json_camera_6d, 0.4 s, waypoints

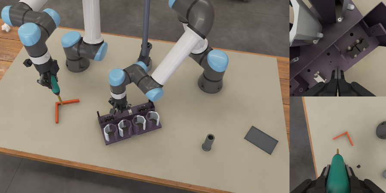R -413 -67 1177, 2 59 81, 27 -78 56, 36. L -131 72 1431, -1 59 81, -94 -28 20, 0. Camera 2011, 0 -59 -81
{"right": {"position": [-0.413, -0.067, 1.177], "rotation": [-0.962, -0.210, 0.172, 0.271, -0.782, 0.561], "gripper": 0.036}, "left": {"position": [-0.131, 0.072, 1.431], "rotation": [-0.345, 0.755, -0.558, -0.938, -0.283, 0.198], "gripper": 0.000}}

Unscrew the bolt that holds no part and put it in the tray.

{"right": {"position": [-0.413, -0.068, 1.177], "rotation": [-0.963, -0.210, 0.171, 0.271, -0.782, 0.561], "gripper": 0.026}, "left": {"position": [-0.131, 0.075, 1.434], "rotation": [0.436, 0.726, -0.531, -0.900, 0.349, -0.262], "gripper": 0.000}}
